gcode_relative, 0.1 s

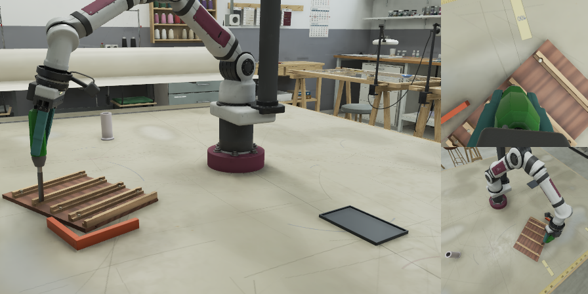R 537 102 141, 27 -10 -96, -36 -93 -1, 29. Camera 574 1058 379, -43 -87 -26, -90 44 0

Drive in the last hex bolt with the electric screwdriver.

G91 G1 X-1.7 Y-0.3 Z0.0 A-0.3 B-0.6 C0.0 S0.0
